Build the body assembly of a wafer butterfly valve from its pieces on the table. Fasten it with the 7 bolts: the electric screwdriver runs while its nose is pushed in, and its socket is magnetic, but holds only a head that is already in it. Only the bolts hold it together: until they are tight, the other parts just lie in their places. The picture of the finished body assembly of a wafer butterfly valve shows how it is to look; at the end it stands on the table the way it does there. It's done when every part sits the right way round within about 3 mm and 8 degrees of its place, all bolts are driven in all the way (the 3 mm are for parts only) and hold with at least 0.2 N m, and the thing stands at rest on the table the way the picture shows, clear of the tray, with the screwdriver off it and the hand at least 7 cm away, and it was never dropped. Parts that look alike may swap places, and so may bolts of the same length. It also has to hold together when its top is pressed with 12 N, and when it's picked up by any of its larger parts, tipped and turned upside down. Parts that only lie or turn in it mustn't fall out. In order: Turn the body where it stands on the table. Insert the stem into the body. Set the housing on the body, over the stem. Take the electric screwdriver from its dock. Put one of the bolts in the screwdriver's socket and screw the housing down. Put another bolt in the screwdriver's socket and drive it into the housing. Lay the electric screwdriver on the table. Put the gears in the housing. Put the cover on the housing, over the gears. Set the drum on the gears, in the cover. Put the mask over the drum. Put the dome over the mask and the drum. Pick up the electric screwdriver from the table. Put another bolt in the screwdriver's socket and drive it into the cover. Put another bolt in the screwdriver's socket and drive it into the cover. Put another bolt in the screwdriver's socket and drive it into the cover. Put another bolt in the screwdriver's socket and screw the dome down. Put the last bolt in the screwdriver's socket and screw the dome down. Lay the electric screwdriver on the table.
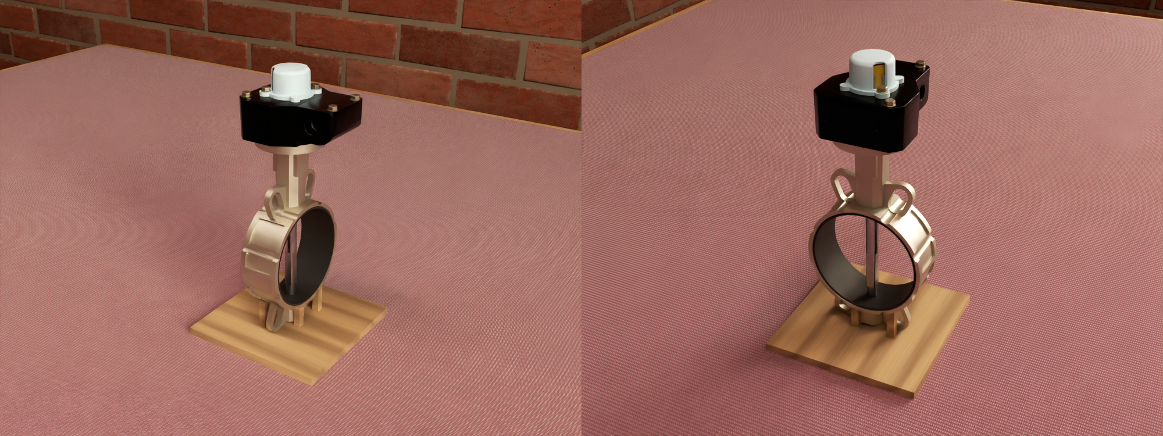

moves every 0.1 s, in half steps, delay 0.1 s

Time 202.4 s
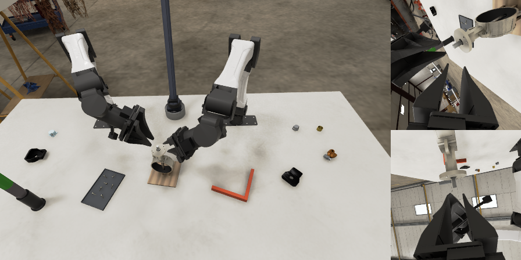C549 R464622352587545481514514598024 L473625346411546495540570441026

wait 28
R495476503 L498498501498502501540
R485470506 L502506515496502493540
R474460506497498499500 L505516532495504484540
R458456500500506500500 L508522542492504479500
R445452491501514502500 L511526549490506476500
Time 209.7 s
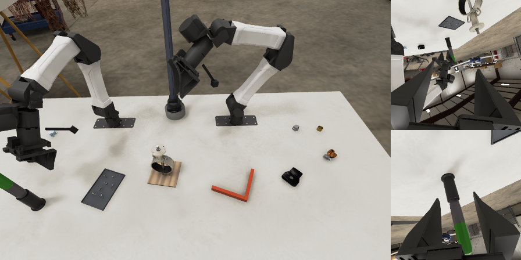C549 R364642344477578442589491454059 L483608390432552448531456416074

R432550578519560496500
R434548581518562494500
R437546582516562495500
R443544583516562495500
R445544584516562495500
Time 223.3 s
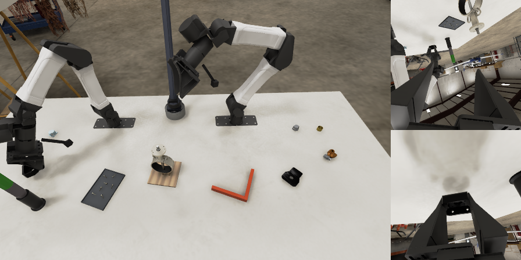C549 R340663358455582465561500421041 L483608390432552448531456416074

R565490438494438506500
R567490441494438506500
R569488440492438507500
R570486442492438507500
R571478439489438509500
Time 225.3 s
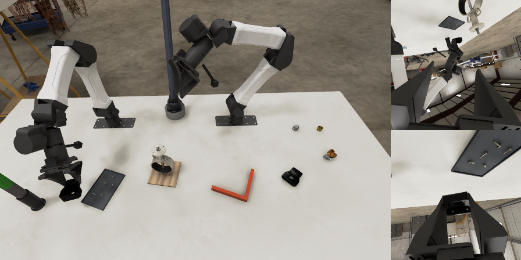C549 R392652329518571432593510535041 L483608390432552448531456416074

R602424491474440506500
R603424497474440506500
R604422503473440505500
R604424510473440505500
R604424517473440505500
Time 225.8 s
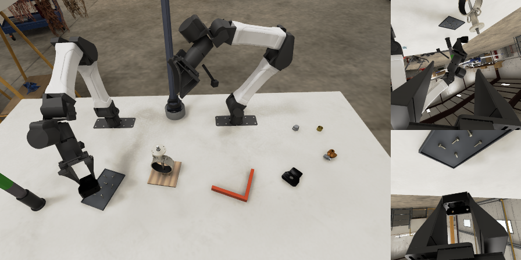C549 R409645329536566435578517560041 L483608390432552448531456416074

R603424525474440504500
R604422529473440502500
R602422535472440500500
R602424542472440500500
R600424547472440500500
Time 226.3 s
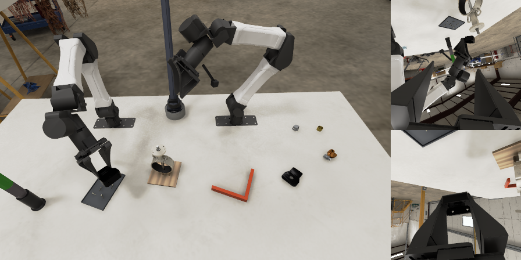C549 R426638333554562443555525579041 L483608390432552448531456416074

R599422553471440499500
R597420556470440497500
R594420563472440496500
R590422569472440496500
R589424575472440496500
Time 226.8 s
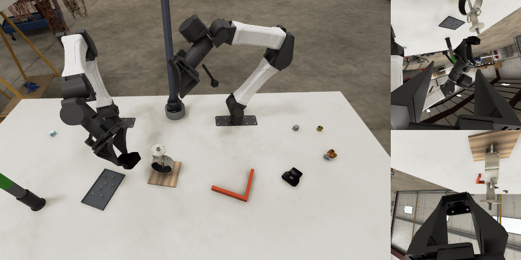C549 R440631341568557454532534589041 L483608390432552448531456416074

R586428581473440493500
R582432586474440492500
R576436592474442492500
R572438597476442491500 L496500498
R568440602476442491500 L484514493499500498500
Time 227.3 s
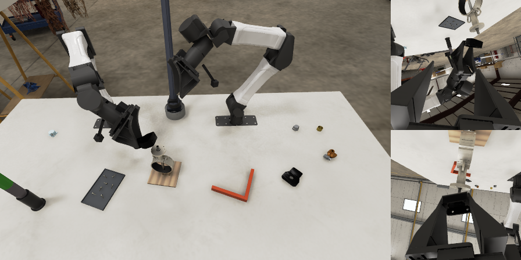C549 R454624353580552471504543590041 L483608390432552448531456416074

R563442605478442490500 L473526486500502496500
R554446598479446489500 L467530480
R543448588481452488500 L467532476499502498500
R532452574484460489500 L472524477
R524454560485468490500 L474516480498502504500
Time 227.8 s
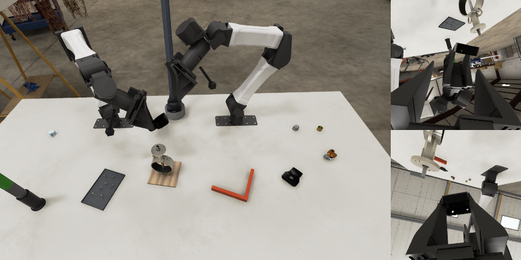C549 R466619370587548494477552583041 L480611388433553448531456416074

R518458550487474489500 L475512485
R515460540489478490500 L476514487
L480518491
R508466521
R506476510494492494500 L493506497500502500500
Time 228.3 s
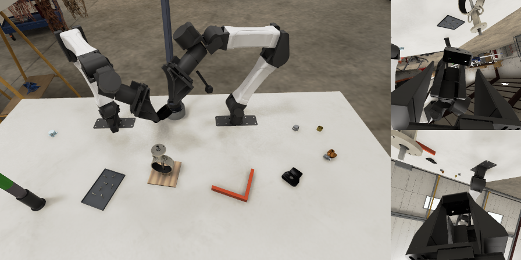C549 R468617377588547502469555577041 L478612385432551447532456416074

R505482504495496496500 L499498498500500500500
R505484501 L501496497
L501496497500500500500
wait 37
L498500497
L490508492500502500500
L481518483500504500500
L475524478
L468528475501504497500
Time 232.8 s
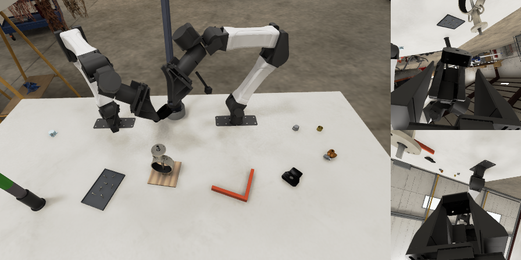C549 R468617377588547503468555577041 L477612385432551447532456416074

L467532476
L465530477
L469528479
L472526480
L475526485499504498500
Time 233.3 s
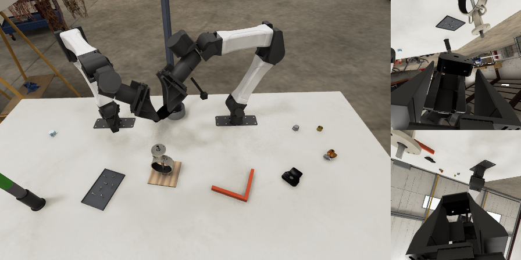C549 R468617377588547503468555577041 L472616380432552448531456416074

L478524487
hold
hold
L495504496500500500500
L499496498
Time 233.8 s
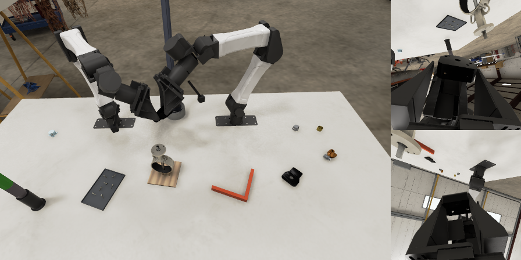C549 R468617377588547503468555577041 L469617379431551448530456416074

L499496498500500500500
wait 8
L499496498500500500493
hold
L499496498500500500493
hold
L499496498500500500493
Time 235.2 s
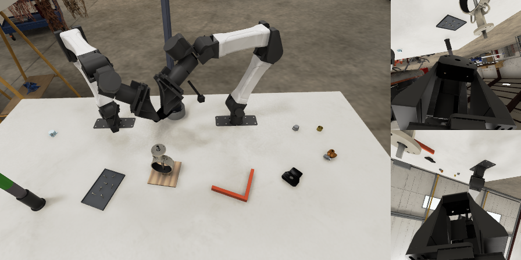C549 R468617377588547503468555577041 L470617379431551448530456416060

hold
hold
hold
L499496498500500500493
L499496498500500500504
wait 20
R505486501497498495518 L499494498499500503500
R502492499499500498500 L496488498499500505500
R499496498500500500500 L493482497497500507500
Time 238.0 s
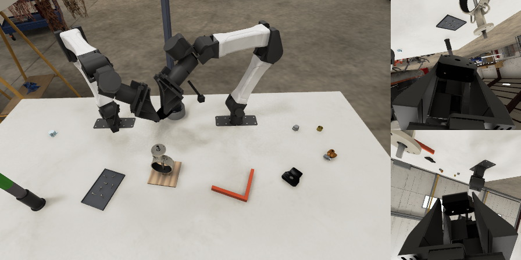C549 R468617377588547503468555577059 L470617379431551448531456416058

hold
L495484496
R503494501
hold
hold
R502494499499500498500
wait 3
R496490500
R482480501499498498500
R466468502496498498500
R453462503
R447454501
R453452507
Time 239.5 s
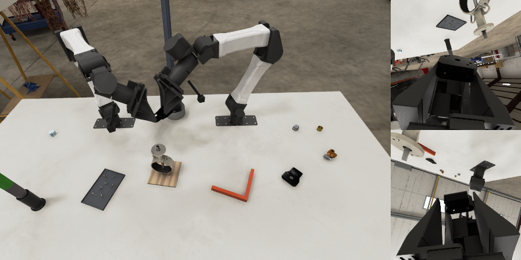C549 R464616375588547501469555578059 L470617379431551448531456416058

R463458513496494498500
R471466515497492499500
R479474515
R485478514
hold
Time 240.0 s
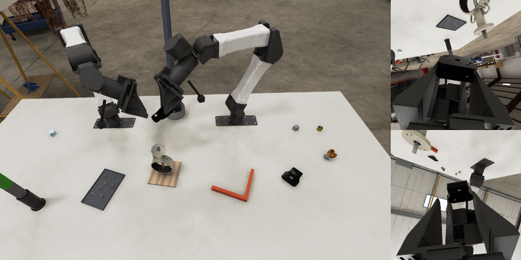C549 R459611375588547501469556577059 L470617379431551448531456416058

hold
hold
hold
hold
hold
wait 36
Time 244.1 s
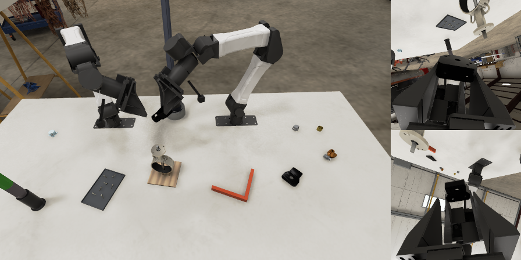C549 R458611376588548502467556576059 L470617379431551448531456416058

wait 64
R496480489491502496500 L492490491498494508500
R491472466482508497500 L487496478494486510500
R480470440474514499500 L482494462493476516500
R466470416467520503500 L477492442490464522500
R456476396460520507500 L475492431489456528500
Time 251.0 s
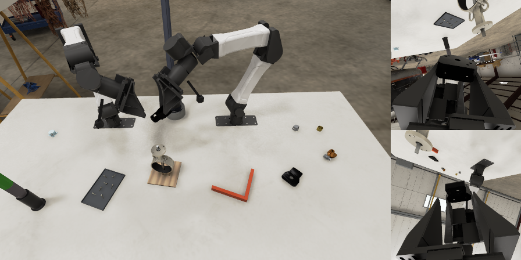C549 R456611374588548499469557576059 L469616378432549445535455417058

R453486386458518511500 L475490424489450532500
R457500388462514514500 L477486423487448536500
R464510400465510516500 L479482426487446540500
R471520420473506516500 L484482430488446542500
R476528440479502515500 L489482434489446544500
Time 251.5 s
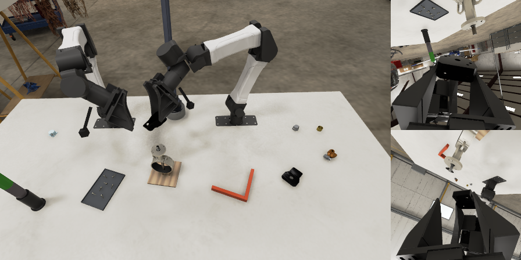C549 R449612358584552483472566570059 L465617368441537429558458430058

R480528454484502512500 L495482438489446544500
R482522462487502510500 L499482440488448547500
R485518471 L506484443488448547500
R488518477492500507500 L510486447489448548500
R494510485496500505500 L512486451489450548500
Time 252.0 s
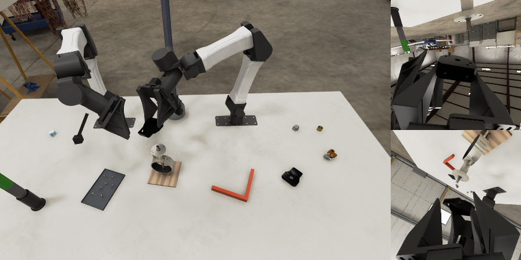C549 R447615353581555479470569565059 L463616360455523414580468449058

R497500495497500502500 L517488455490450550500
R500496500498500501500 L519494458490452550500
L523502461490452550500
L522512466491456547500
L520524472492462542500
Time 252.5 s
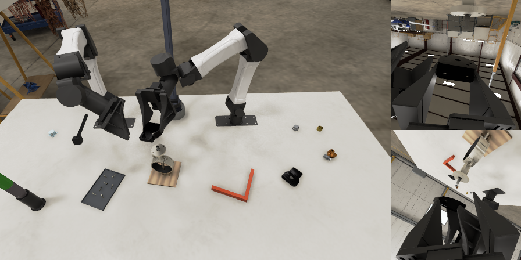C549 R447615353581555479469570564059 L465615354472511405595486471058

L518532475493470535500
L515538482
L512538486495484519500
L507532489497488514500
L507524491
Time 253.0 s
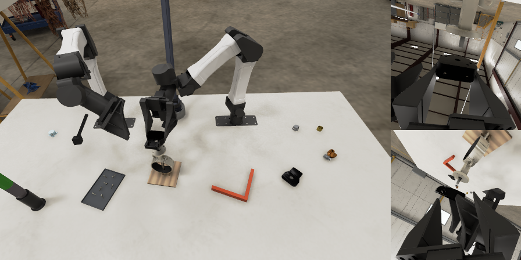C549 R447615353581555479469570564059 L467622352483507402598497483058

L505516492498494508500
L503502493
L499488498498498508500
L497482499498500508500
hold
hold
L499482498
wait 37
L501496497499498505500
L503512498499496505500
L503518498
L502520496500496504500
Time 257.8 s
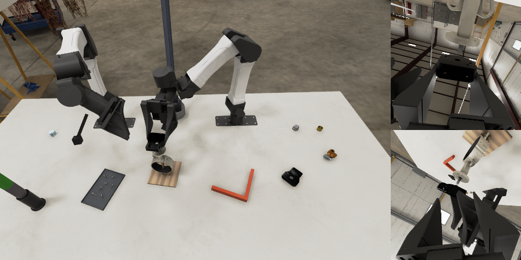C549 R447615353581555479469570564059 L466624352484506402599499484058

L502522496
hold
L502504499
L502490499499498505500
L502486499
hold
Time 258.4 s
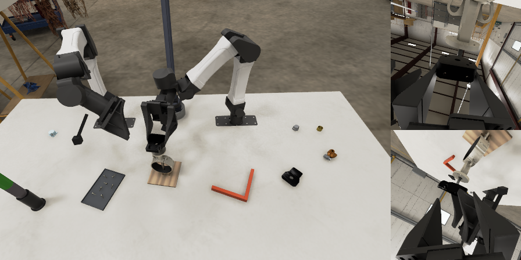C549 R447615353581555479469570564059 L466625352484506402599500484058

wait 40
L502490499498500504500
L503500501500502500500
L504504502499504498500
L502502503498504501500
L501502502
L498508501498502501500
L497512499498502501500
L497512499
L497516499499502498500
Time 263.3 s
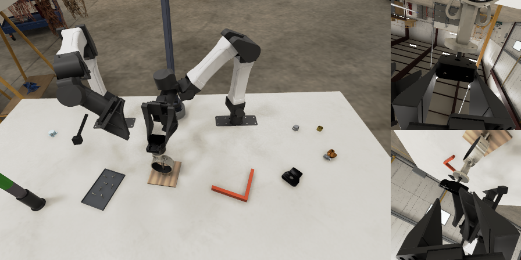C549 R447615353581555479469570564059 L466626352483506402598499483058

L497518499
L497518499
L500524500501502495500
L502528499502502492500
L504530495503500489500
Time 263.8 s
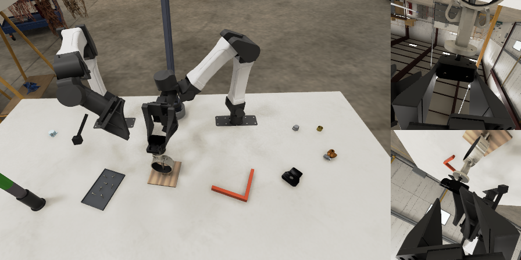C549 R447615353581555479469570564059 L466627352483506402598499483058

L505530492
L500518488502500492500
L496508486502500496500
L499500487505500497500
L504496491511500498500
L503494493515500498500
L504492495516500500500
L502484496515502502500
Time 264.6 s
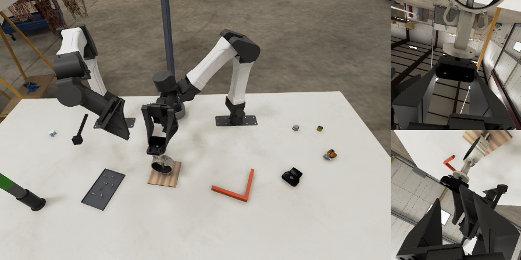C549 R447615353581555479469570564059 L466628351483509402598497482058

L504480495514504503500
L504476495514504503500
L503480498514502503500
L501490502509498499500
L499498505505494497500
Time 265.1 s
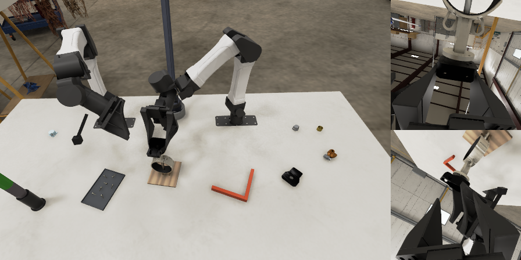C549 R447615353581555479469570564059 L466629351481518403598496480058

L499500505
L498502504
hold
hold
hold
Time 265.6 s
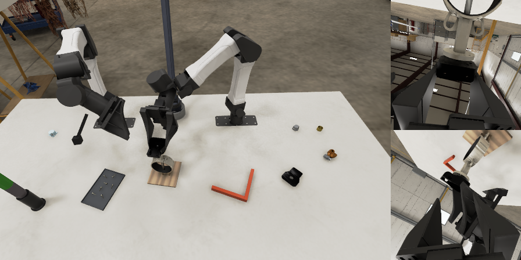C549 R447615353581555479469570564059 L466630352481520404598497480058

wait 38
L502506499498496497500
L504516500497496495500
L512528500498494492500
L517540501498490489500
L515542505500492488500
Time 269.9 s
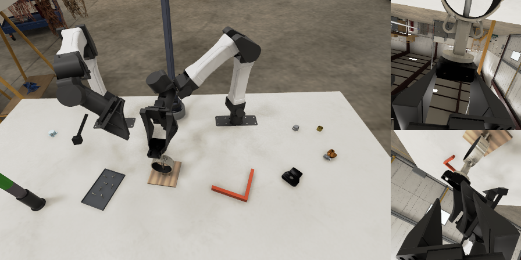C549 R447615353581555479469570564059 L466631352482520404598496481058

L510542508500494488500
L500542512504502488500
L489542513504510488500
L492530510505512492500
L497512502503510498500
L506508499502508496500
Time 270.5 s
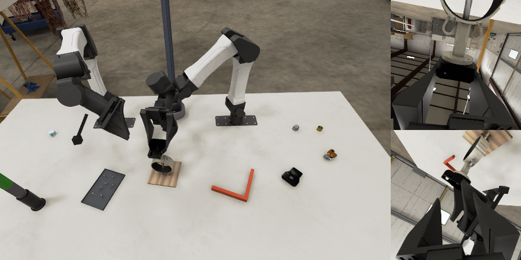C549 R447615353581555479469570564059 L466631352484519403598496483058

L514506496502502496500
L513508499500498493500
L508514502501496490500
L505516504503494489500
L500518507503496489500
L495516508504498491500
L491516508505500492500
L494512506504504495500
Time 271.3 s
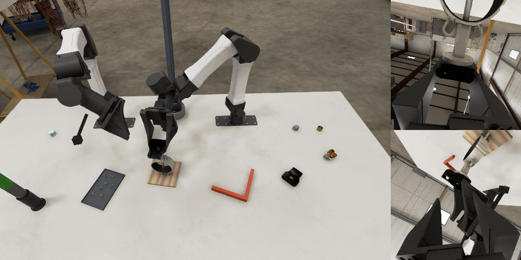C549 R447615353581555479469570564059 L466632352484519403598496483058

L499506503502508499500
L506506499
L510508497
L514508496499506498500
L516510500501504497500
L514522503501500495500
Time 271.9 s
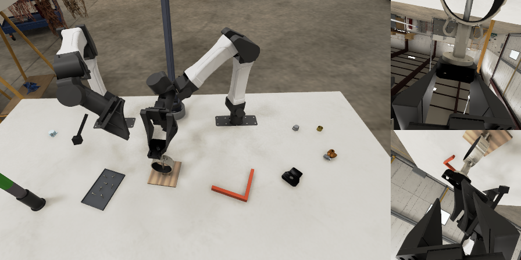C549 R447615353581555479469570564059 L466631351483519403598497482058

L508534509503498493500
L502530511503496493500
L496518509502496496500
L493510504502494499500
L489504502500498500500
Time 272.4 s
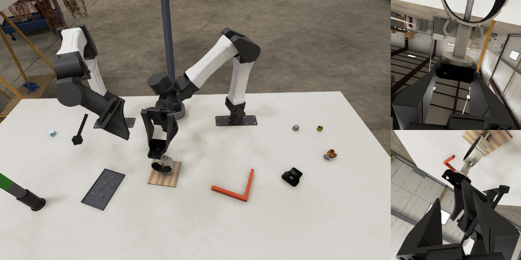C549 R447615353581555479469570564059 L466632352483518403598499482058

L497504502
L509508499502504496500
L512508500
hold
hold
hold
hold
hold
hold
hold
hold
hold
hold
hold
hold
hold
hold
L509510504
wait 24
L509508504
L505500501501500497500
L500494500498498501517
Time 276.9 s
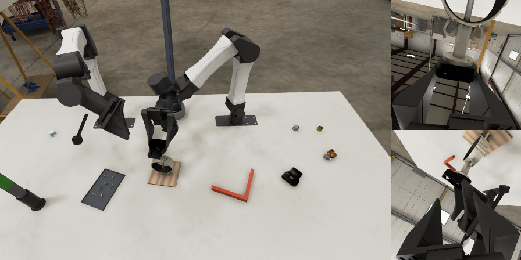C549 R447615353581555479469570564059 L466632351483518403598499483058

hold
L499492498499500503500
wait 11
L501482506
L502464520499498505500
L503454528497498507500
L508446533
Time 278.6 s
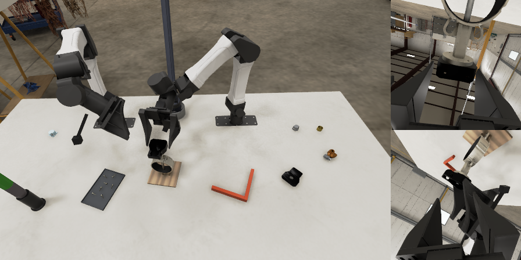C549 R447615353581555479469570564059 L466632352483518403598499483075

L505440532
L506442522497496511500
L506452515
hold
hold
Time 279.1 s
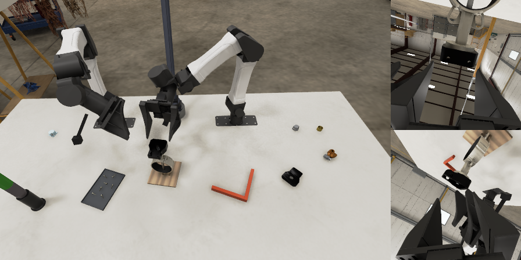C549 R447615353581555479469570564059 L466627356483517403598500482075

hold
hold
hold
hold
hold
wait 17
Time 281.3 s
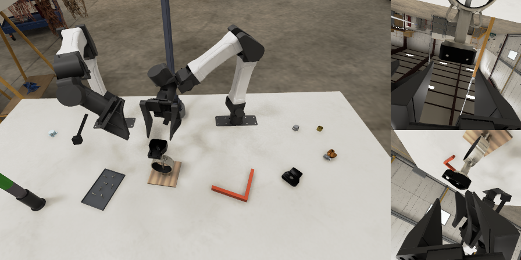C549 R447615353581555479469570564059 L467626356484518403599500483075

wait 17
R497500499498500501493
R493508488501506502500 L502470511
R483520471505516501495 L503464524499498505500
R471532452508528502500 L507454540499502503500
R458542434512540500500 L508442553502506496493
